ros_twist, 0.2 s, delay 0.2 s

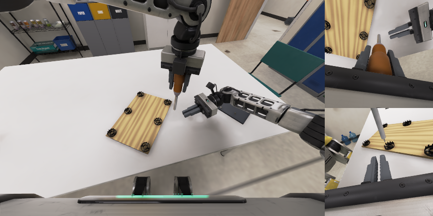R 399 -107 66, -33 91 -25, 94 30 -13, 7. L 407 -55 219, -1 1 -100, -32 -95 0, 37. Base. Head 0 52. Camera 115 0 471, 62 0 -79, 0 -100 0

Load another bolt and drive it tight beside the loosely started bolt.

right_twist: {linear: {x: 0.019, y: -0.185, z: 0.045}, angular: {x: -1.25, y: 1.38, z: -0.71}}
right_gripper: {position: 0.009}
left_twist: {linear: {x: 0.133, y: 0.165, z: -0.004}, angular: {x: 0.00, y: 0.00, z: -0.04}}
left_gripper: {position: 0.027}
cmd_vel: {linear: {x: 0.000, y: 0.000}, angular: {z: 0.00}}
head: {pan: 0.00, tilt: 0.00}
